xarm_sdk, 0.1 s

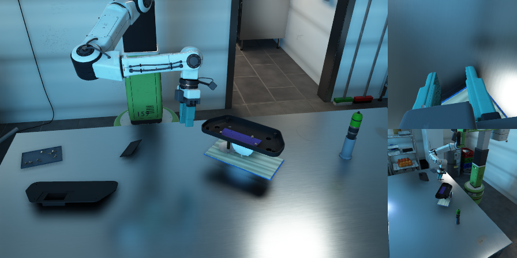R 688 155 181, 28 -11 -95, -92 -33 -23, 35. Base. Camera 1738 37 844, -83 11 -55, 13 99 0
arm.set_servo_cartesian([688.0, 155.5, 180.5, -166.4, -10.8, -72.9])
arm.set_gripper_position(321)
base.move(0.0, 0.0, 0.0)

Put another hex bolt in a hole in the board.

arm.set_servo_cartesian([680.5, 102.6, 174.2, -164.8, -7.5, -86.6])
arm.set_gripper_position(357)
